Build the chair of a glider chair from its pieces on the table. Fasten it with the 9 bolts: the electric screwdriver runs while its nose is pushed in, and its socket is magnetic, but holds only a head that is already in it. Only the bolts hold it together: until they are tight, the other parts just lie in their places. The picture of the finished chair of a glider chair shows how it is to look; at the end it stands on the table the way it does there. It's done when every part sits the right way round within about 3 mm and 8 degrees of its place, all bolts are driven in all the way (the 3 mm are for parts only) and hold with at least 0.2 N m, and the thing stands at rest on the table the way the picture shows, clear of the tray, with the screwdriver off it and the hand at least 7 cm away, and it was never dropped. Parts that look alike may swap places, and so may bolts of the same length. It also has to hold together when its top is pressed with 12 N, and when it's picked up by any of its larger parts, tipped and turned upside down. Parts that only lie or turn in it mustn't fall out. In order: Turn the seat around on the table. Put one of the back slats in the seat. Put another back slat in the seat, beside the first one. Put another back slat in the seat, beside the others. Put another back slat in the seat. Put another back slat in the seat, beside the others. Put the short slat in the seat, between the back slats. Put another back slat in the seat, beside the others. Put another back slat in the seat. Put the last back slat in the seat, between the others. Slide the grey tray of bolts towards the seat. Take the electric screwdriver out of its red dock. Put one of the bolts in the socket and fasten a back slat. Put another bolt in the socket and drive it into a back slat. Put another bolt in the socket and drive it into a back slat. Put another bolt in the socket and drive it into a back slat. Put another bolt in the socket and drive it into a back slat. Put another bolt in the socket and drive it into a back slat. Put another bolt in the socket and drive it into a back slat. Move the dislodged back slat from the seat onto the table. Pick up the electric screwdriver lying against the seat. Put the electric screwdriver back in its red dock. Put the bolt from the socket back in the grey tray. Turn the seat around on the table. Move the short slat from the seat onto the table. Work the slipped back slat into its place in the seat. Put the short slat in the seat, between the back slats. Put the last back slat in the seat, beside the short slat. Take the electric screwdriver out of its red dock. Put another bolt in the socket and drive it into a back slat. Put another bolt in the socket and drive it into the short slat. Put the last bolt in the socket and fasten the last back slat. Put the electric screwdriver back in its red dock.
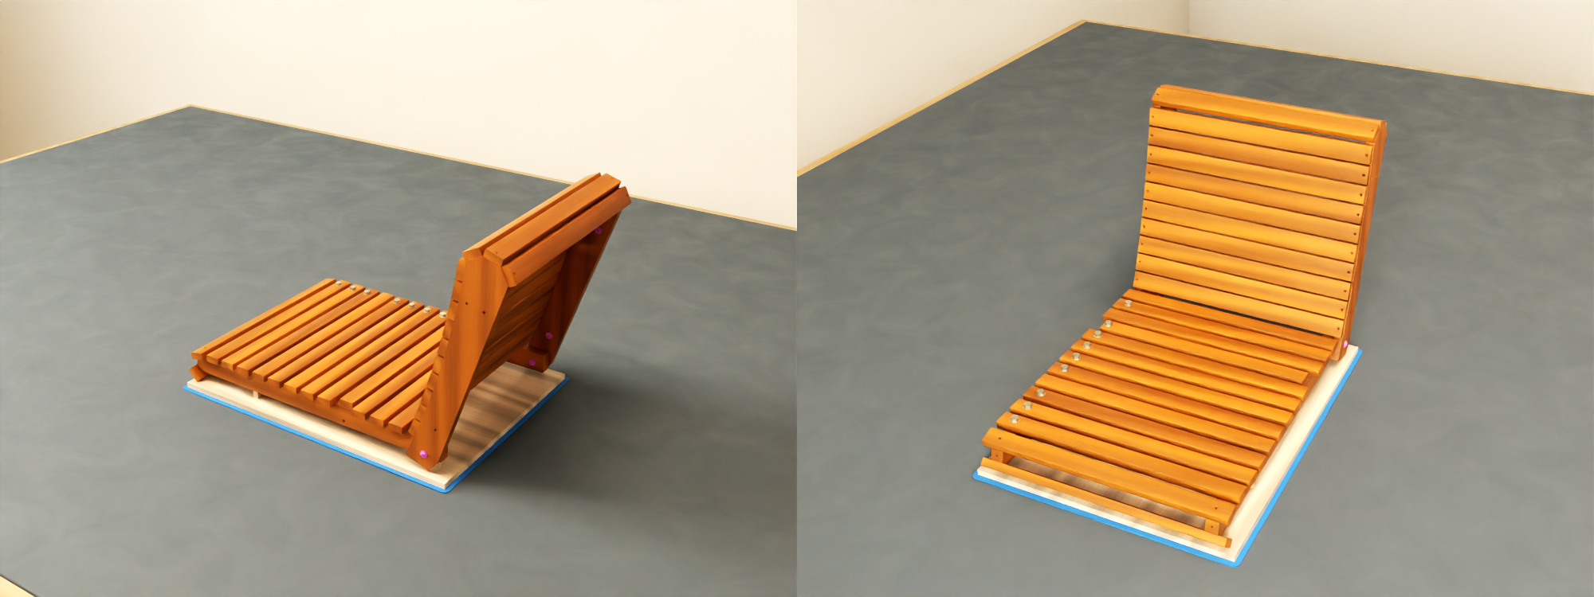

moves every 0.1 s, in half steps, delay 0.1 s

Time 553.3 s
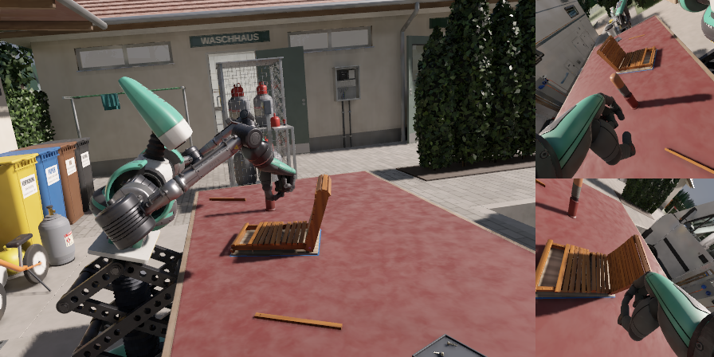C513 R503573488500600500567500574000t517540606i519549607m507544566r490541559l479540553e421560434 L479576665487599491457502590013t517473607i518434608m507456574r490460566l479461559e405569686

L495570580505518496500
L497574574504516498500
L499574564504512498500
L498572551504510498500
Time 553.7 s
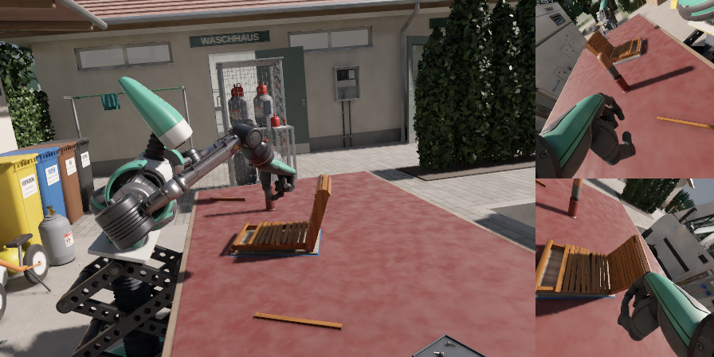C513 R503573488500600500567500574000t517540606i519549607m507544566r490541559l479540553e421560434 L478590681488599495467501594013t517473607i518434608m507456574r490460566l479461559e405572686

L498566539504508498500
L499560528503506499500
L500552519501504498500
L500542512501504498500e494502501
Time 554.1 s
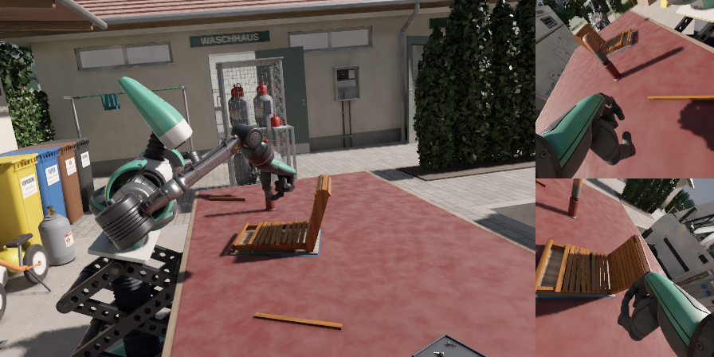C513 R503573488500600500567500574000t517540606i519549607m507544566r490541559l479540553e421560434 L478602688489599497472500596013t517473607i518434608m507456574r490460566l479461559e405574686

L499532509
L499520504
hold
hold
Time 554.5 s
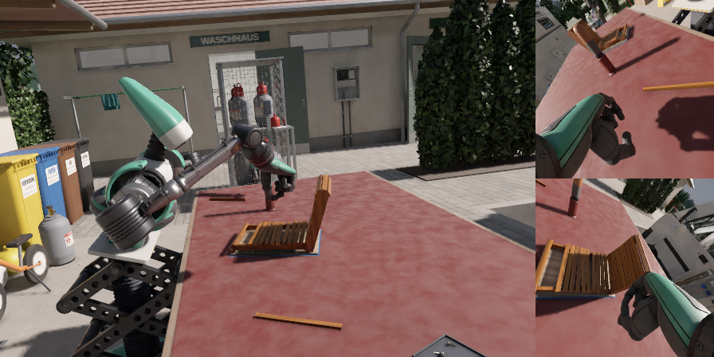C513 R503573488500600500567500574000t517540606i519549607m507544566r490541559l479540553e421560434 L478609690489599497473500596013t517473607i518434608m507456574r490460566l479461559e405574686

hold
hold
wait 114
R498502506500498500500 L501498496500496500500
R496508521502496501500 L502494487501490498500
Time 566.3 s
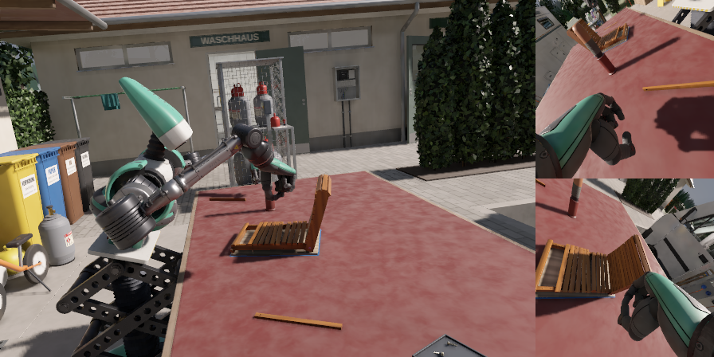C513 R503573488500600500567500574000t517540606i519549607m507544566r490541559l479540553e421560434 L478609690489599497473500596013t517473607i518434608m507456574r490460566l479461559e405574686

R491514539501492503500 L501488477501484498500
R489520557502488504500 L501482465502478497500
R486528572502484504500t500502499i500500499m500500501l500500501 L502476453502472497500
R484534587502482504500t500497501i499506500m500500503r500500502l500499503 L503472445503466495500
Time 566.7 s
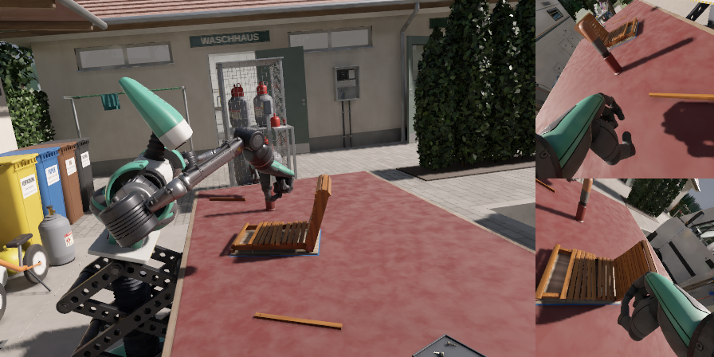C513 R501576497498600501562500578000t517540606i519549607m507544566r490541559l479540553e423559435 L478607685491600498462499592013t517473607i518434608m507456574r490460566l479461559e400573687

R483538596504480505500t500491501i498514501m500500506r500499505l500499505 L503468437502462494500
R482538601505478503500t500487501i498516501m500500506r500499506l500499505 L504468436502460494500
R481538598505480503500t500490500m500500505r500499505 L504470438502462494500
R482534593504480505500l500500502 L504470443502464494500
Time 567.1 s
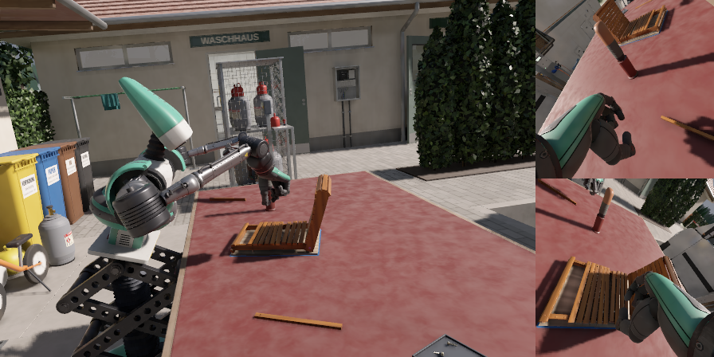C513 R498584516495600502550501586008t517530607i518564608m507543572r490540565l479539558e429556437 L479601672495600498439499579013t517473607i518434608m507456574r490460566l479461559e389566688

R485530586504482505500 L505474448501468496500
R486528577505484503500 L503476454501470496500
R488524566503486502500 L504480462502474497500
R490520556503488502500e532484524 L502482468502478497500
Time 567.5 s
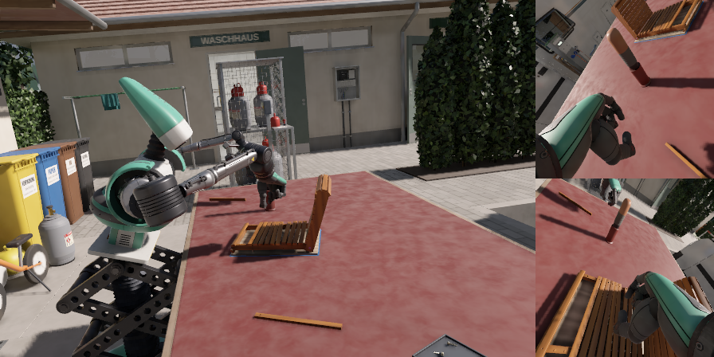C513 R495590533491600504539500592013t517527607i517567608m507543574r490540566l479539560e439552442 L480596663498600499423500564013t517473607i518434608m507456574r490460566l479461559e383560688

R492516545502492501500 L501486472501484498500
R493512536502494501500 L501488477501486498500
R495510526502496501500 L499492483501490498500
L501494491
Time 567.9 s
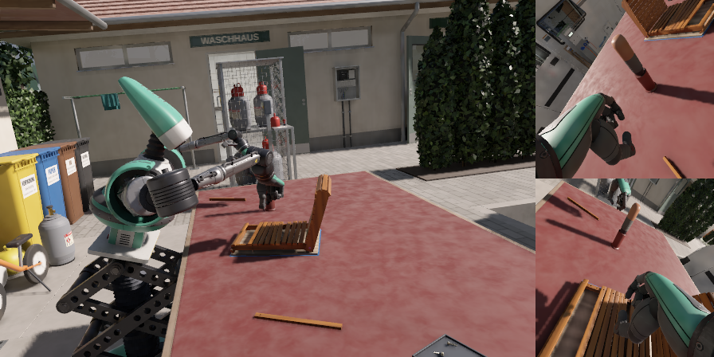C513 R493593541490599504534500594013t517527607i517567608m507543574r490540566l479539560e445550446 L481593657500600500416500555013t517473607i518434608m507456574r490460566l479461559e381558688

hold
R498498499
hold
hold
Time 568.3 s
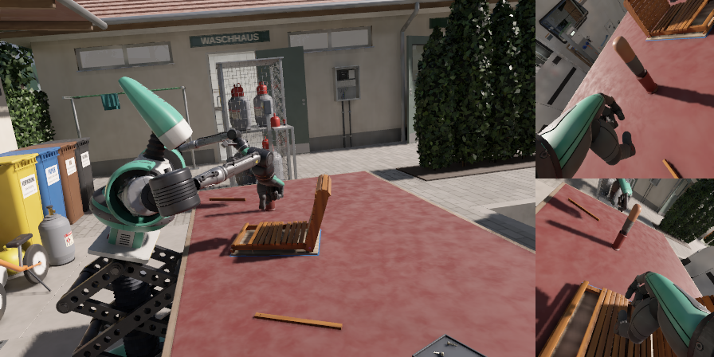C513 R493594542490599504533500594013t517527607i517567608m507543574r490540566l479539560e446550447 L481593657500600500416500554013t517473607i518434608m507456574r490460566l479461559e381558688

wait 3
B500504500
B500516500
B500531500
L497502508498500499500 B500544500
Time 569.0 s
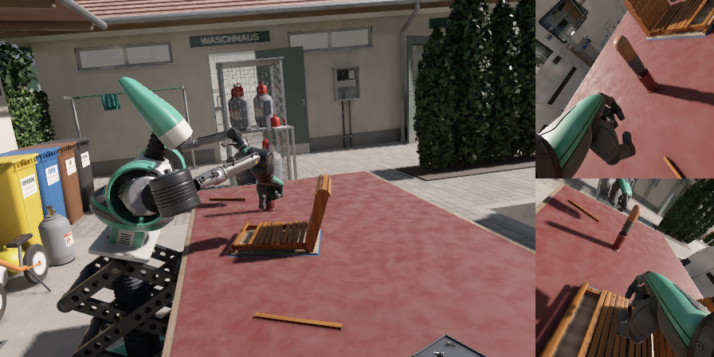C513 R493594545490599505534499594013t517527607i517567608m507543574r490540566l479539560e445550449 L480592659500600501416499554013t517473607i518434608m507456574r490460566l479461559e381558690

B500552501
B501555500
B501552500
L501500498 B500544500
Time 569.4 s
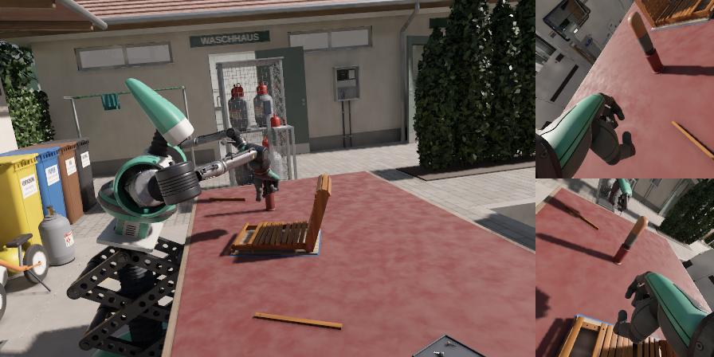C513 R490593567490599504533500594013t517527607i517567608m507543574r490540566l479539560e443550468 L477593681501600500416500554013t517473607i518434608m507456574r490460566l479461559e377558709

B500532501
B500516500
hold
hold
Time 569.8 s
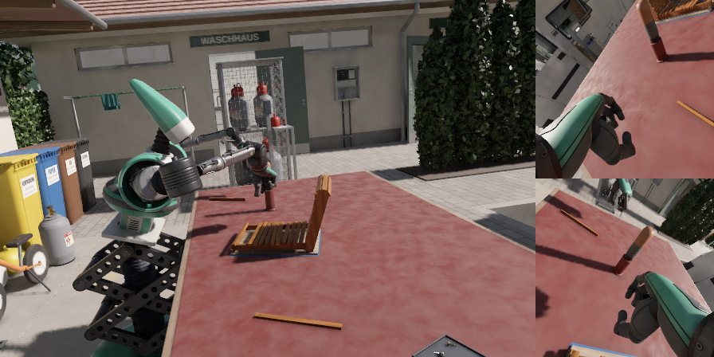C513 R488593578490599503533500594013t517527607i517567608m507543574r490540566l479539560e441549482 L476593693501600499416501554013t517473607i518434608m507456574r490460566l479461559e376558722

hold
hold
hold
hold
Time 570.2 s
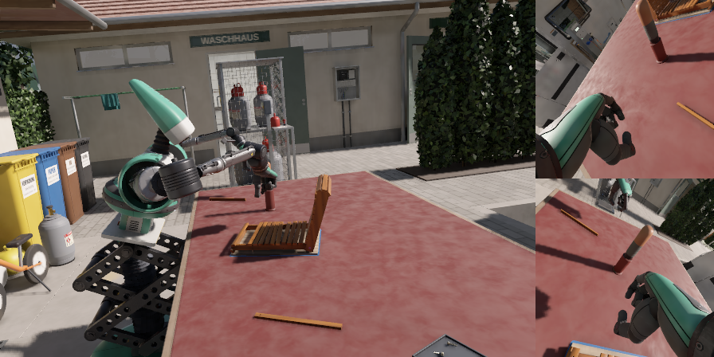C513 R488593577490599504533500594013t517527607i517567608m507543574r490540566l479539560e441550482 L476593692500600500416500554013t517473607i518434608m507456574r490460566l479461559e376558722

hold
hold
hold
hold
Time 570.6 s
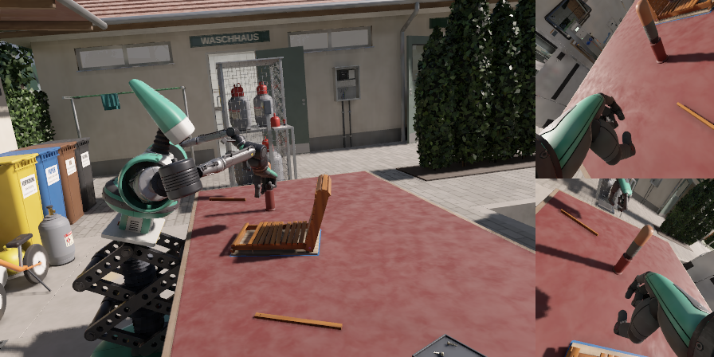C513 R488593577490599504533500594013t517527607i517567608m507543574r490540566l479539560e441550482 L476593691500600500416500554013t517473607i518434608m507456574r490460566l479461559e376558722

hold
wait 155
R499494502
R497478505
R493460514
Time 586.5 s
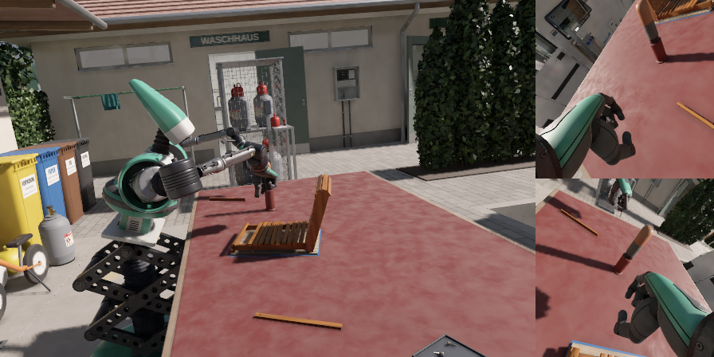C513 R488593577490599504533500594013t517527607i517567608m507543574r490540566l479539560e441549482 L476593691500600500416500554013t517473607i518434608m507456574r490460566l479461559e376558722

R485444531
R477438550
R468438570e527454539
R463446586
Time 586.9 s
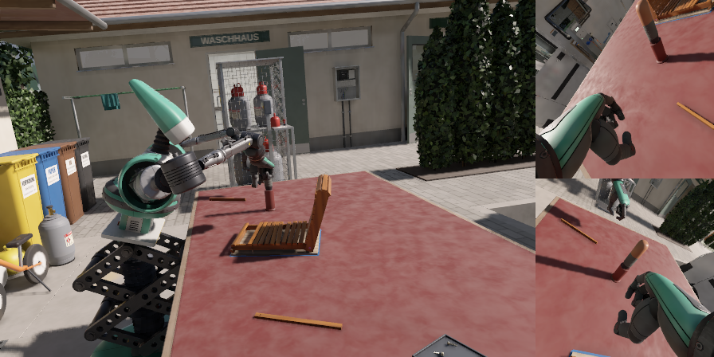C513 R486583583490599504533499594013t517527607i517567608m507543574r490540566l479539560e444545485 L476593691500600500416500554013t517473607i518434608m507456574r490460566l479461559e376558722

R458454594
R457468599e534450565
R458480601
R456490603500500500500
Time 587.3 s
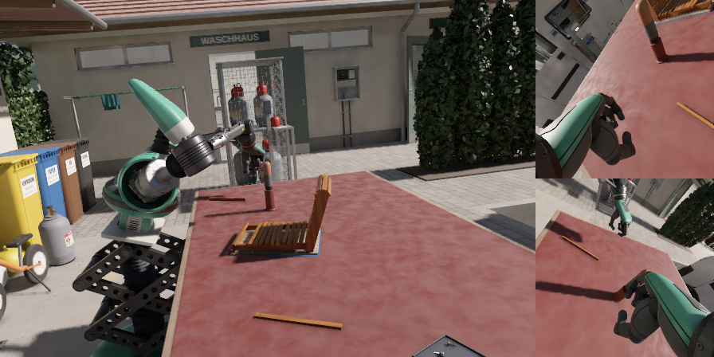C513 R478574601490599504533500594013t517527607i517567608m507543574r490540566l479539560e450535496 L476593691500600500416500554013t517473607i518434608m507456574r490460566l479461559e376558722

R454500604e526458584
R455508605
R456518603e518464593
R456524603
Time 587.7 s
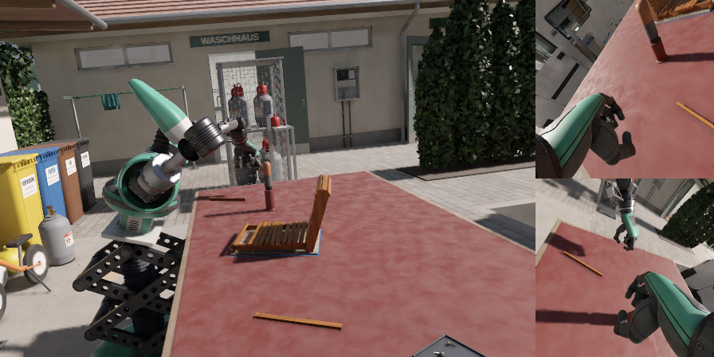C513 R469574622489599503533501594013t517527607i517567608m507543574r490540566l479539560e456527513 L476593691500600500416500554013t517473607i518434608m507456574r490460566l479461559e376558722

R456534600e509476599
R458544597
R462550595e501490601
R464554591
